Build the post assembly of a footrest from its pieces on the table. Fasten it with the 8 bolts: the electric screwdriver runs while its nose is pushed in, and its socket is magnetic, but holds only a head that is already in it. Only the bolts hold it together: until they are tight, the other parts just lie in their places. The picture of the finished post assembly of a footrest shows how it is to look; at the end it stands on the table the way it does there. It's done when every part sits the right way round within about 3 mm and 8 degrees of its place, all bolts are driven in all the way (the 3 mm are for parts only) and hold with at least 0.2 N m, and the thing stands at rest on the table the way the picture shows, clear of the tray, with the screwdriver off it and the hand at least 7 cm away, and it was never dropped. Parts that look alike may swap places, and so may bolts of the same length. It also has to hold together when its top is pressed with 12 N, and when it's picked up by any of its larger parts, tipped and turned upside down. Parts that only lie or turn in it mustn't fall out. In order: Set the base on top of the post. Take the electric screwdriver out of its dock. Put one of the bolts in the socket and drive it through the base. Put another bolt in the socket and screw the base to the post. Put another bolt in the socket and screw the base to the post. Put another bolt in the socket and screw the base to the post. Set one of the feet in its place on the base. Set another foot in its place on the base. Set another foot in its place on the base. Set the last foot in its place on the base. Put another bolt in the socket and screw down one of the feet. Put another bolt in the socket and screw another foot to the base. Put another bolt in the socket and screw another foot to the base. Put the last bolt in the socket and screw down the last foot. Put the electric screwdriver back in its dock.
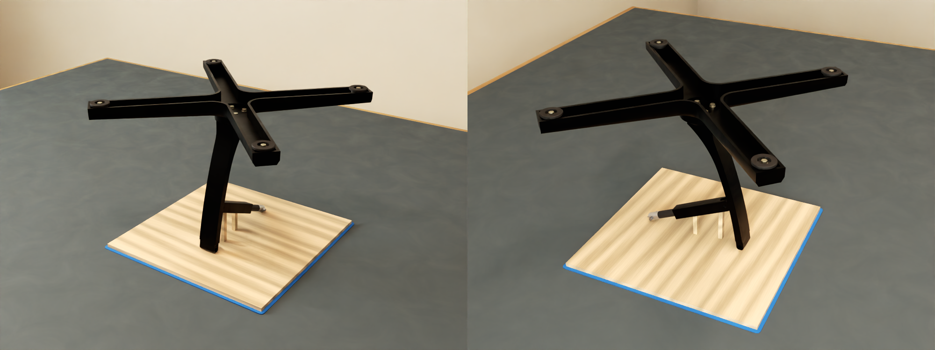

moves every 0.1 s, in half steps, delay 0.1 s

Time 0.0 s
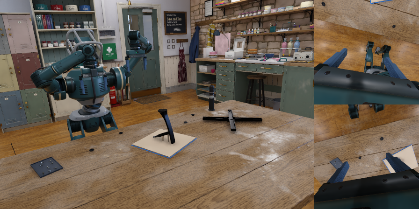C516 R411559538500600499587500549110e344537536 L466542608499600499413499450110e477506678

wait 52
R500498500 L500498500
R500490500 L500490500e500490500
R500478500 L500478500e500476500
R500466500e500464500 L500466500e500464500
R500456500e500456500 L500456500e500456500
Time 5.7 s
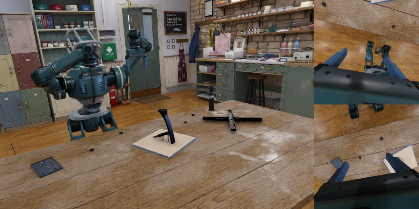C516 R411556538500600499587500549110e344533536 L466538608499600499413499450110e477502678

R500448500e500446500 L500448500e500446500
R500440500e500438500 L500440500e502438501
R500432500e499432497 L500432500e504430501
R500428500e501428496 L500428500e506422502
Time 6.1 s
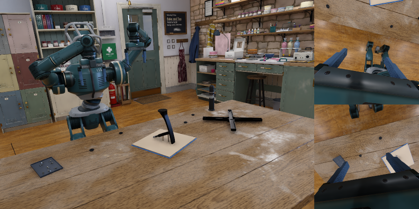C516 R411544538500600499587500549110e344520537 L466527607499600499413499450110e476491678

R500426500e500424493 L500426500e511414502
R500426500e499422487 L500426500e515408503
R500426500e499422484 L500428500e521402505
R500432500e499426480 L500432500e525400505
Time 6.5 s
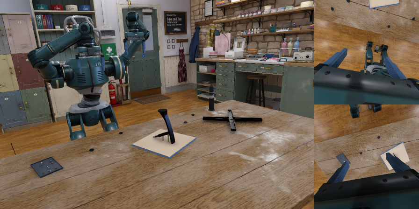C516 R411528538500600499587500549110e344505539 L466511607499600499413499450110e473478677

R502438501e500430476 L500438500e532400507
R502444501e499436473 L500446500e535402509
R502454501e499444470 L500454500e536408510
R501464498e497454469 L500464500e538416509
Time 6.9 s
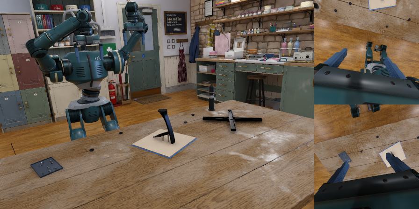C516 R411516538501600499587500549110e344494540 L466498607499600499413499450110e473467677

R501476498e499466470 L500476500e538430509
Re499480473 L500488500e535446509
Re499490477 Le530460506
R500500500 Le523474506
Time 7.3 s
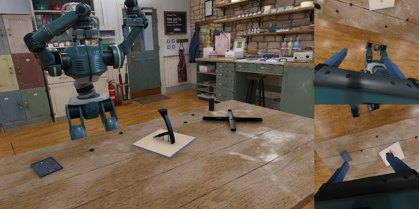C516 R411511538500600499587500549110e344490537 L466494608499600499413499450110e476460678

Re500498490
hold
hold
hold
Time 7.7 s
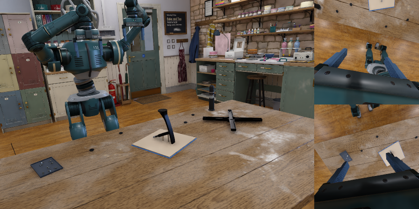C516 R411512538500600499587500549110e344490536 L466494608499600500413499450110e477458678

hold
hold
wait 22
B501501500
B503504500
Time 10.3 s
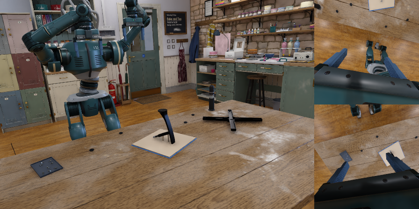C516 R411511538500600499587500549110e344489536 L466494608499600499413499450110e477458678

B506508500
B510513500
B513518500
B516523500
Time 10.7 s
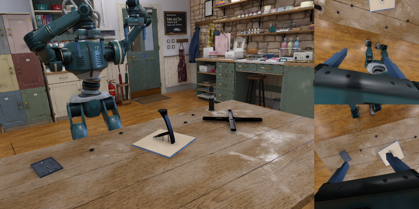C516 R416511538500600499587500549110e350489535 L470494607499600499413499450110e484458677

B519526500
B522529500
B525532500
B526535500
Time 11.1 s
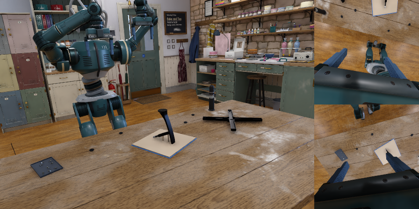C516 R430511536500600499587500549110e365489533 L484494605499600499413499450110e498458675

B528537500
B528539500
B529539500
B529539499
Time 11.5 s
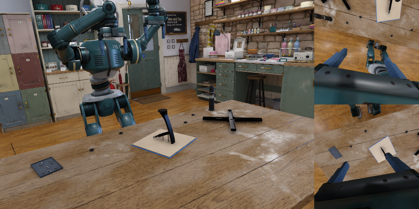C516 R449511534500600499587500549110e385489531 L504494603499600499413499450110e518458673

B529538499
B528538500
B526536500
B525533500
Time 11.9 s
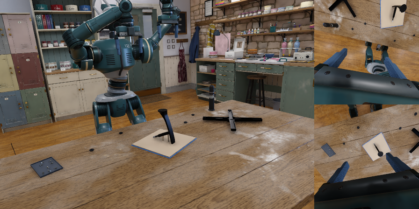C516 R469511531500600499587500549110e404489529 L524494600499600500413499450110e538458671

B523530500
B520527500
B517524500
B514520500
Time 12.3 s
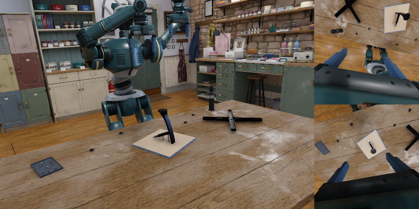C516 R484512529500600499587500549110e419489527 L539494598499600500413499450110e552458669

B512515500
B508510500
B504505500
hold
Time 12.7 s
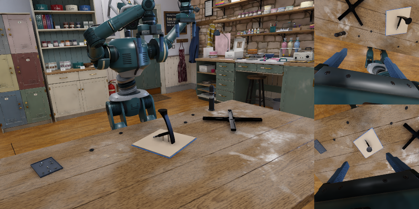C516 R492512528500600499587500549110e425489526 L546494597499600500413499450110e558458668

hold
hold
hold
hold
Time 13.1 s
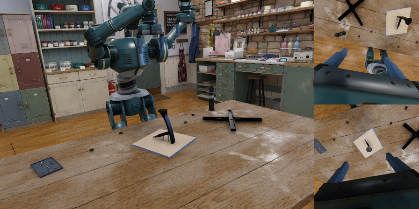C516 R491511528500600499587500549110e425489526 L546494598499600499413499450110e558458668

hold
hold
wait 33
L504500501500498500500
L515498503497492501500
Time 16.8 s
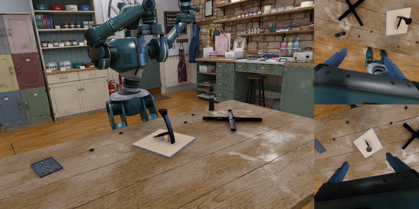C516 R492511528500600499587500549110e425489526 L546494598499600500413499450110e558458668

L526496508494486501500
L537494510492482502500e502510526
L546494514491478503500
L555494518489472502500e504516537
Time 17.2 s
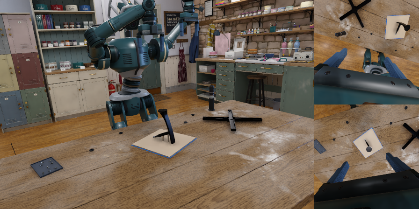C516 R492511528500600499587500549110e425490526 L553493600498600494420495440110e559461673

L566496523488466504500
L575498529487462505500e506528545
L580504535484458509500e506534548
L587512540484456509500
